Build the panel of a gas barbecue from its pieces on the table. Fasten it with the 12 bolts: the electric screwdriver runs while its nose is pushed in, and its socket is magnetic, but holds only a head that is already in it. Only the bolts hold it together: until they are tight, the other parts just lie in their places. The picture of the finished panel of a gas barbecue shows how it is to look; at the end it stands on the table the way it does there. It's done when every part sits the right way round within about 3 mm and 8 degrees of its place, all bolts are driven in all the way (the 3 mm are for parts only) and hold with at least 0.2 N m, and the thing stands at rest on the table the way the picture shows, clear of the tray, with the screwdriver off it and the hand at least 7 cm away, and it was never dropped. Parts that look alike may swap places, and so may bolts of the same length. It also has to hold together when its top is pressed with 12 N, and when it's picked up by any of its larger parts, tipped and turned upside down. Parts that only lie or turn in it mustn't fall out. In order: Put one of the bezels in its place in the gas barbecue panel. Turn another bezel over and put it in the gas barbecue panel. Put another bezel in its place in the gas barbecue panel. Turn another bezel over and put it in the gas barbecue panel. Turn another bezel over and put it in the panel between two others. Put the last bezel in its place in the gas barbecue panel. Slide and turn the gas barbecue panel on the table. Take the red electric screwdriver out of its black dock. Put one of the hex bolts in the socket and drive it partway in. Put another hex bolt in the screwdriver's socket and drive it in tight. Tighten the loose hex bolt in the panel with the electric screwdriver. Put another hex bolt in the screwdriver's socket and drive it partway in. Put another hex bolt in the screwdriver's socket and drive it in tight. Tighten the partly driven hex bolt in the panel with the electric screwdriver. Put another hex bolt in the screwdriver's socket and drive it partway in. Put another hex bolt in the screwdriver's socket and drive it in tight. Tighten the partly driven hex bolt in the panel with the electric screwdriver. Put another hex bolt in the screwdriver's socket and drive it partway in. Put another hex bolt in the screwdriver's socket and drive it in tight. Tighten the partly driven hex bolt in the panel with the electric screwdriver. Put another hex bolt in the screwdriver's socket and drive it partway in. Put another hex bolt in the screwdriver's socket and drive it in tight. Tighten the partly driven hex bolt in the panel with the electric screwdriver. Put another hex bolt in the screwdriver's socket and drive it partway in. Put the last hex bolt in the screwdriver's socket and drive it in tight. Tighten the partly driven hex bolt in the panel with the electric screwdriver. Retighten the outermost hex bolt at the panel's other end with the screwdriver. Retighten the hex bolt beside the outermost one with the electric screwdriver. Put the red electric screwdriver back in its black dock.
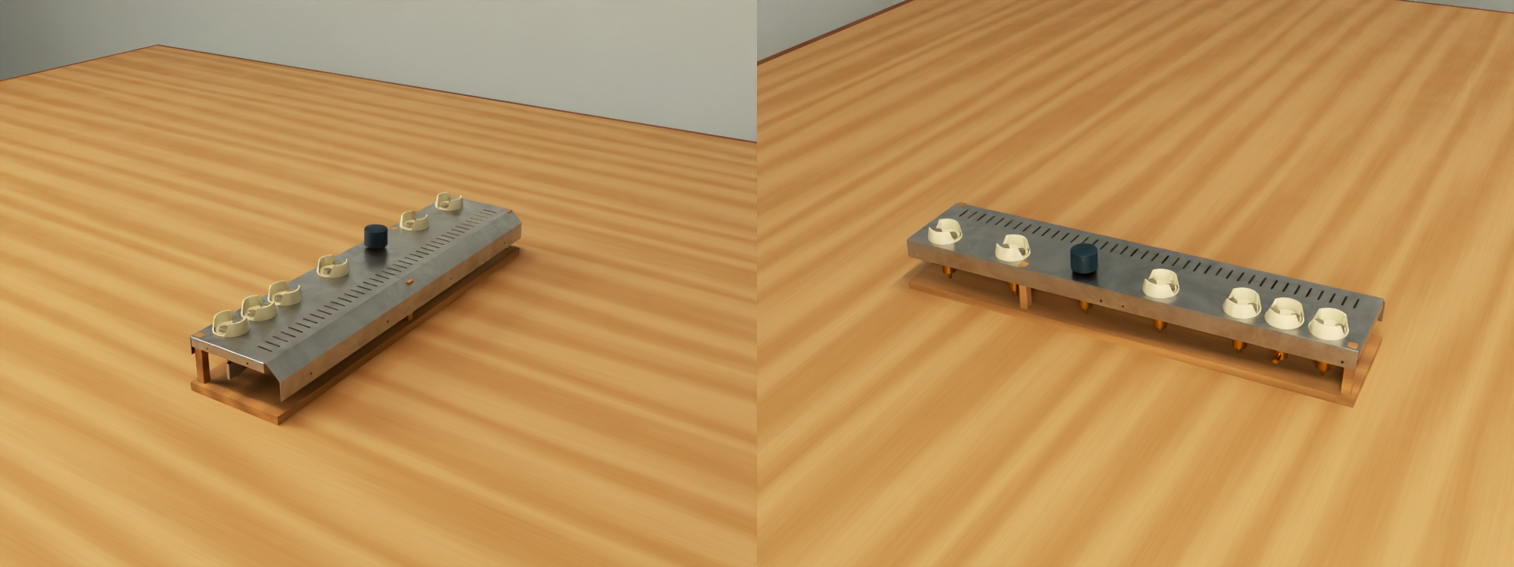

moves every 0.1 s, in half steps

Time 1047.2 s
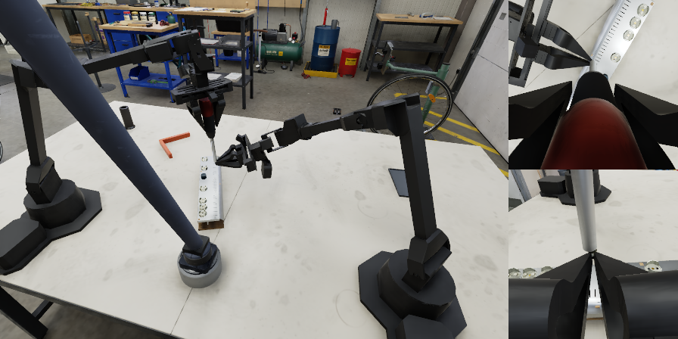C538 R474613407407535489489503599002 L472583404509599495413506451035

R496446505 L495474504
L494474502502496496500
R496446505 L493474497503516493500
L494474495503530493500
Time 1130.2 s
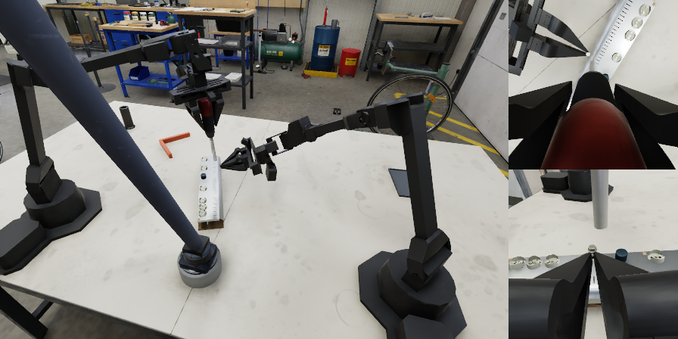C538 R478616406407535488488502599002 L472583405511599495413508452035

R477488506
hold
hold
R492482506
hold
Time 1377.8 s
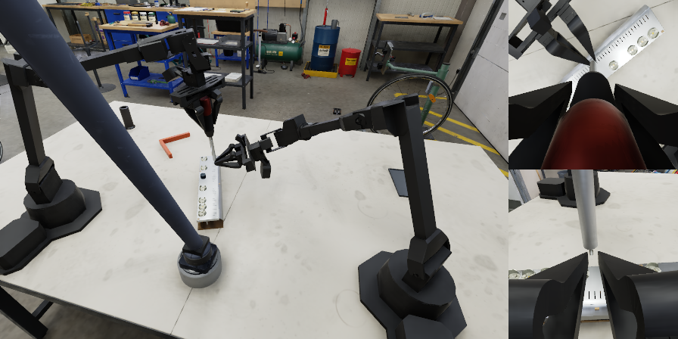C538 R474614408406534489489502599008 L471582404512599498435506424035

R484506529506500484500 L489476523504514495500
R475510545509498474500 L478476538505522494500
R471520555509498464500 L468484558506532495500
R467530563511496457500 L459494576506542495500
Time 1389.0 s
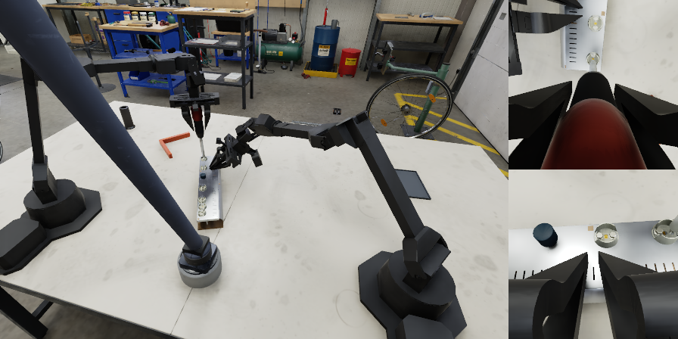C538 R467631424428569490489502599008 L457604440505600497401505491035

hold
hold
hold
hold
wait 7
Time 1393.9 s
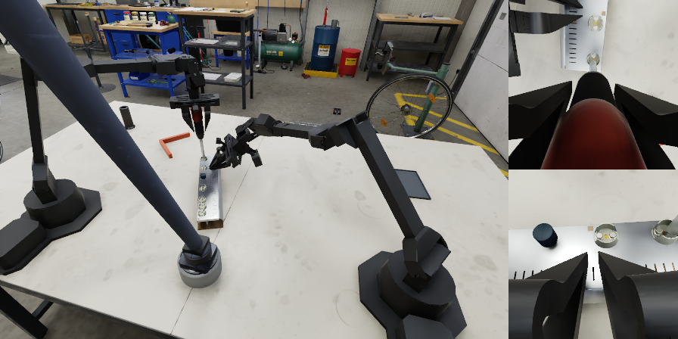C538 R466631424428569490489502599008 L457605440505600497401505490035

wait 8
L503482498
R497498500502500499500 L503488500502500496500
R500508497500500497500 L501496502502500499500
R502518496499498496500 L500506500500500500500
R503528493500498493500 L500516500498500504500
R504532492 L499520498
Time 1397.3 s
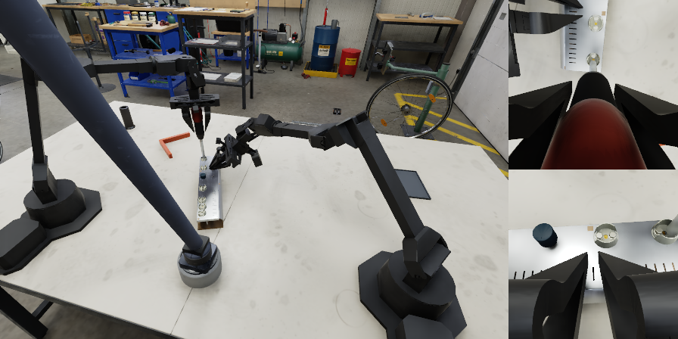C538 R466631424428569491489502599008 L457605440505600497401505490035

hold
hold
hold
hold
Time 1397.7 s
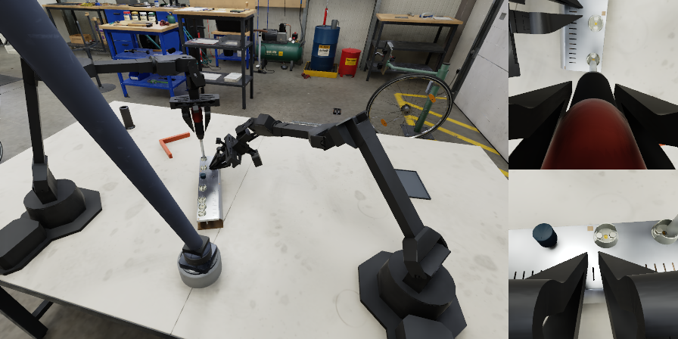C538 R466631424428569491489502599008 L457605440505600497401505490035

hold
hold
hold
hold
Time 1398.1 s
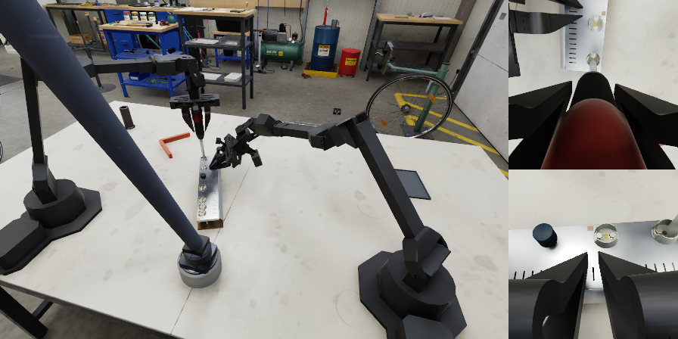C538 R466631424428569491489502599008 L457605440505600497401505490035

hold
hold
hold
hold
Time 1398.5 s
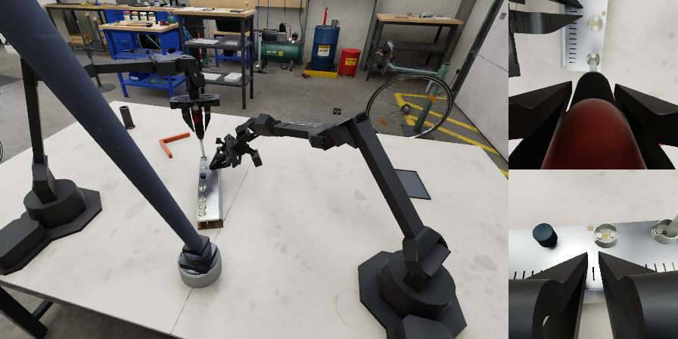C538 R466631424428569491489502599008 L457605440505600497401505490035

hold
hold
hold
hold
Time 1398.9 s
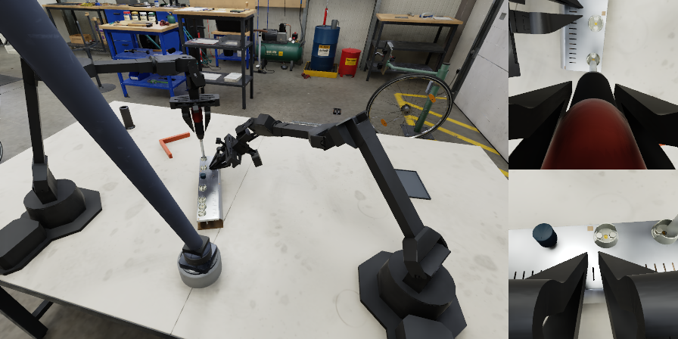C538 R466631424428569491489502599008 L457605440505600497401505490035

hold
hold
L503480500504500495500
L503496500502500499500
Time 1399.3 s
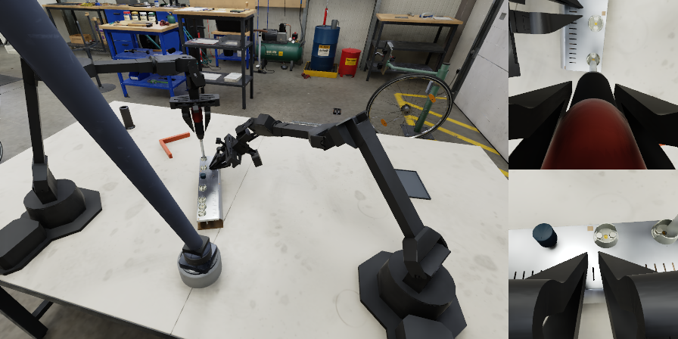C538 R466631424428569491489502599008 L457605440505600497401505490035

L500508500498500501500
L499518498498500504500
L499520498
L499518498
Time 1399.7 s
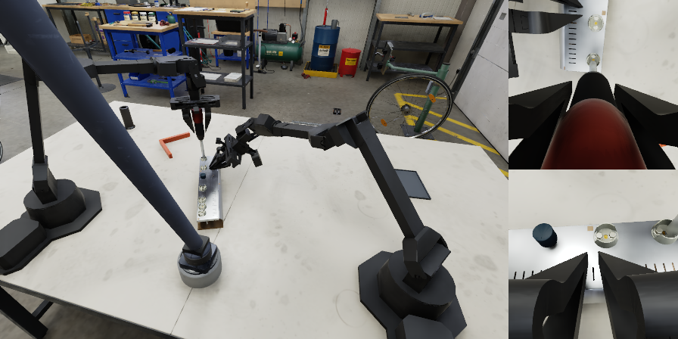C538 R466631424428569491489502599008 L458606440505600497401504490035

hold
hold
hold
hold
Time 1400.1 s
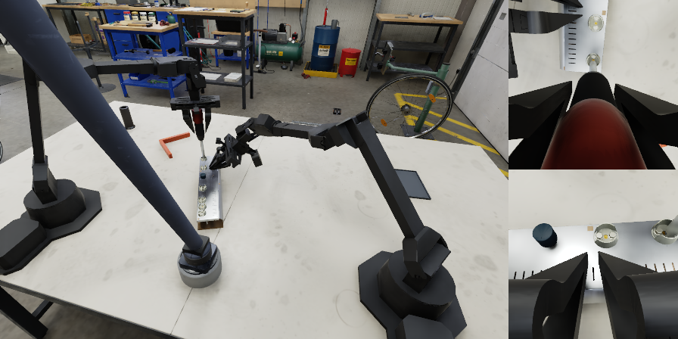C538 R466631424428569491489502599008 L458606440505600497401504490035

hold
hold
L499514498
hold
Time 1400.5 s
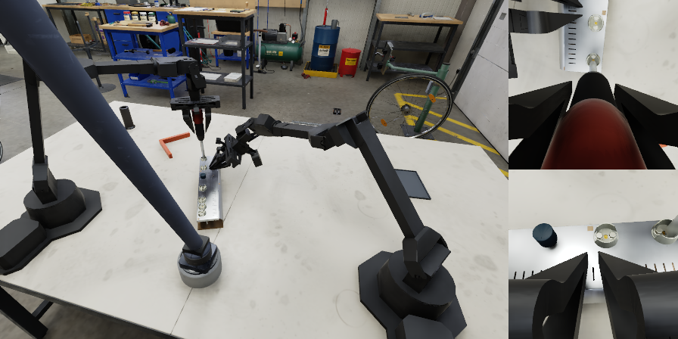C538 R466631424428569491489502599008 L458607440505600497401504490035

hold
hold
L497512500
hold
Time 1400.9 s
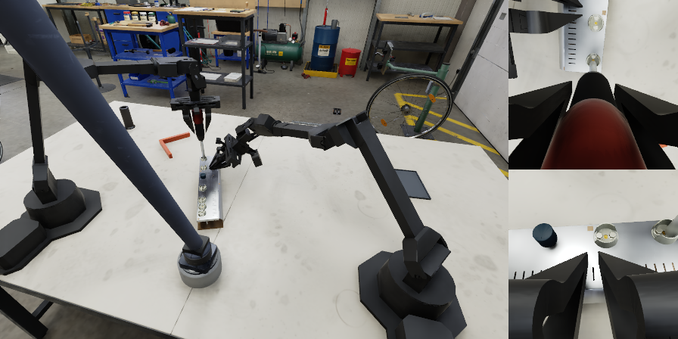C538 R466631424428569491489502599008 L458607440505600497401504490035

hold
hold
hold
hold
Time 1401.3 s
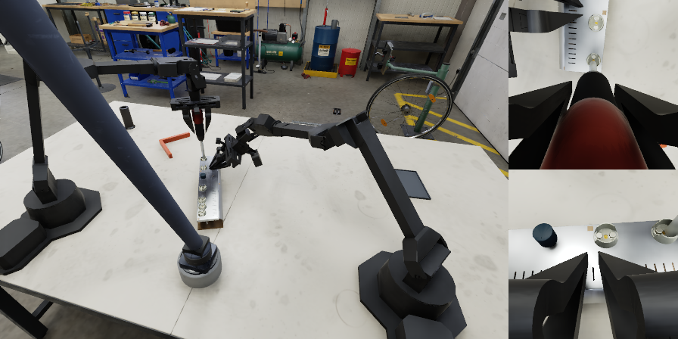C538 R466631424428569491489502599008 L458607440505600497401504490035

hold
hold
L499488498502500499500
L501462502504500492500
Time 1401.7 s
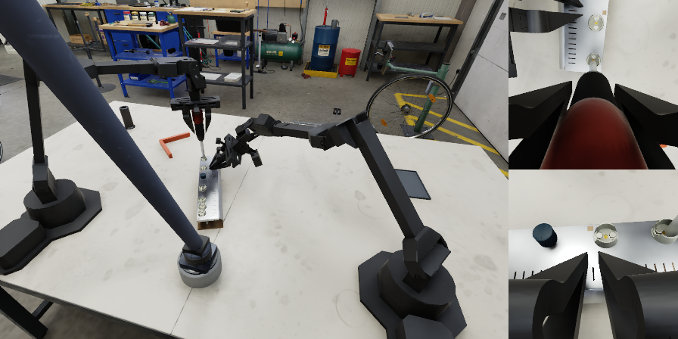C538 R466631424428569491489502599008 L458607440505600497401504490035

L503452500506500491500
L503448500
L503446498
L504440495506502491500
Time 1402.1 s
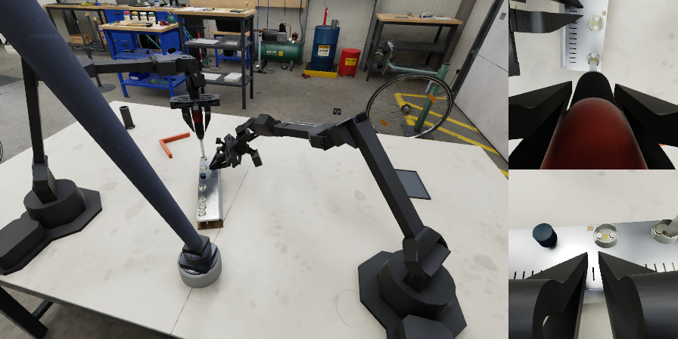C538 R466631424428569491489502599008 L457605440505600497401505490035

L505440489
L505440486
L503446483
L502454482506502491500
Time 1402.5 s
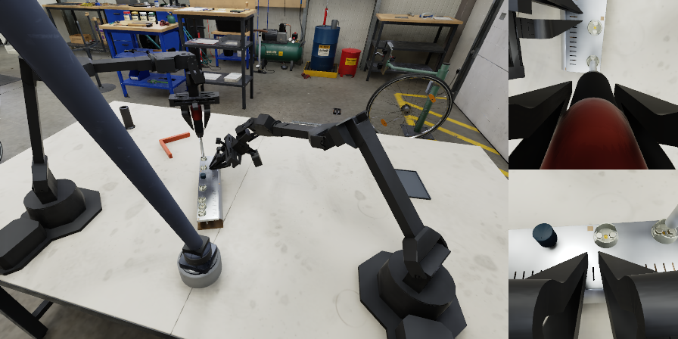C538 R466631424428569491489502599008 L457603438505600497401504490035

hold
L499466488
hold
hold
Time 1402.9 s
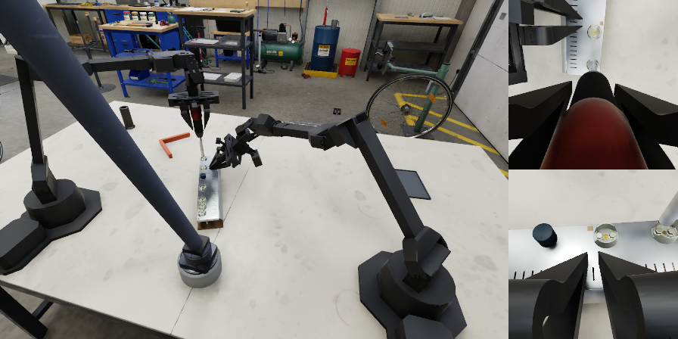C538 R466631424428569491489502599008 L457602436505600497401505491035

hold
hold
hold
hold
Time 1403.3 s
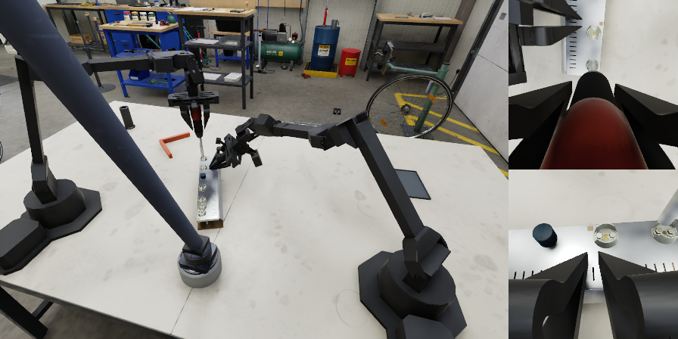C538 R466631424428569491489502599008 L457602436505600497401505491035

hold
hold
hold
hold
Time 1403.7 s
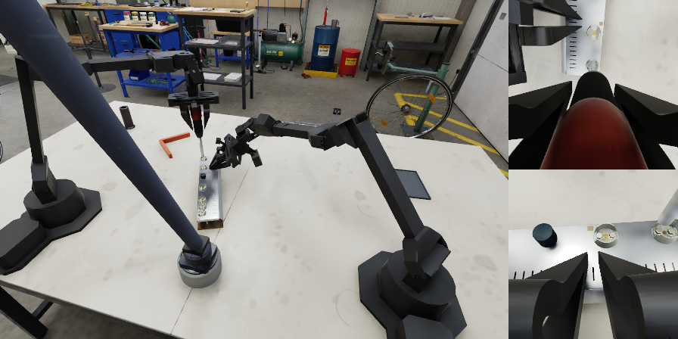C538 R466631424428569491489502599008 L457602436505600497401505491035

hold
hold
hold
hold
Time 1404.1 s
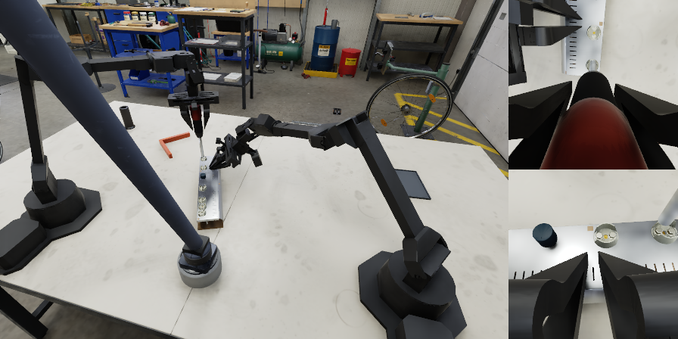C538 R466631424428569491489502599008 L457602436505600497401505491035

hold
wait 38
L501474502
L501482504504498492500
L501486504
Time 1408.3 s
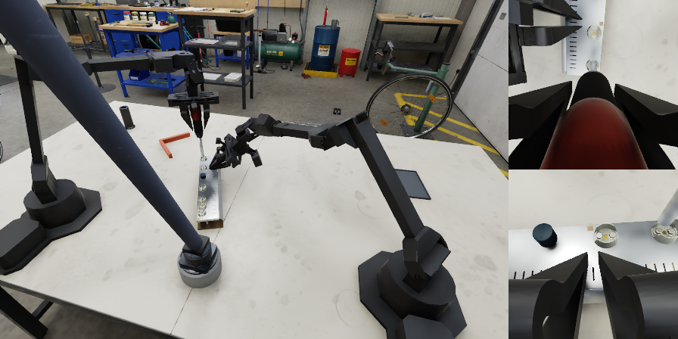C538 R466631424428569491489502599008 L457602436505600497401505491035

hold
L499480506
hold
hold
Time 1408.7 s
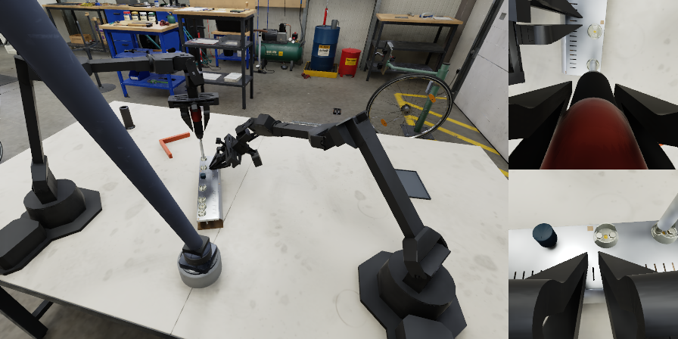C538 R466631424428569491489502599008 L457603437506600497401505491035

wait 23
L501474502504500495500
hold
L503474498
L505474496
hold
hold
hold
L504474499
